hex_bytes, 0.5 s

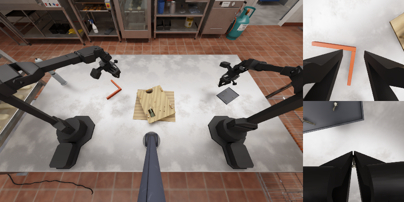R 506 592 475, -18 98 4, -90 -15 -42, 2. L -238 509 491, 11 98 14, 77 0 -64, 30. Head 0 60. Camera 1412, 0 87 50, 100 0 0

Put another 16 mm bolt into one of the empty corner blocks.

492AFE89D5AC6B24D7FFF8D987E8217CF87780D8B2800800
